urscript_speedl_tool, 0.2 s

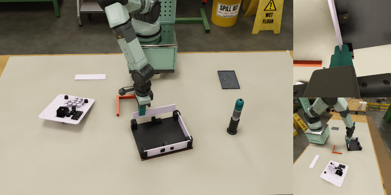R -25 1072 1001, -4 100 -2, 29 -1 -96, 3. Camera 1168, 0 70 72, 100 0 0

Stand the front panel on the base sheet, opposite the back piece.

speedl(in_tool([0.005, 0.001, 0.008, 0.02, 0.00, 0.04]), a=5)
rq_move(255)
